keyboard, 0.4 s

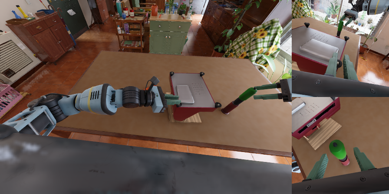R 576 386 324, -58 70 41, 59 1 81, 65. L 140 360 259, 95 26 14, 15 -3 -99, 15. Base. Camera 604, 0 79 61, 100 0 0

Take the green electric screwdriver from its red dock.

R> a1 f2 w1
